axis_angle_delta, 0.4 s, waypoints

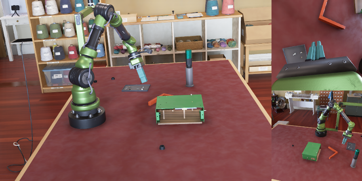R 253 310 81, 30 -26 -92, -13 -97 23, 6. Camera 380 -1506 680, -9 94 -34, 99 7 -8

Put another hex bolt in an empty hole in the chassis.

position: 4.0 -9.5 2.1; rotation: -0.36 -0.80 -0.48 25.9; gripper: 0.0
